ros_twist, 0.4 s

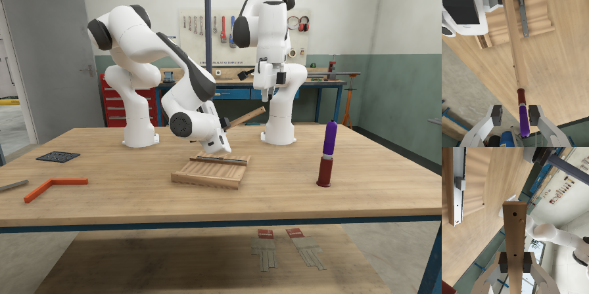R 416 47 930, -85 44 -28, -45 -33 83, 18. L 474 198 1055, 0 -1 -100, -87 50 0, 35. Camera 1343 5 1186, -94 4 -33, 4 100 0

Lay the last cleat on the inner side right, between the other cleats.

right_twist: {linear: {x: 0.006, y: -0.005, z: -0.025}, angular: {x: 0.35, y: -0.54, z: 0.25}}
right_gripper: {position: 0.000}
left_twist: {linear: {x: 0.000, y: 0.000, z: 0.000}, angular: {x: 0.00, y: 0.00, z: 0.00}}
left_gripper: {position: 0.035}
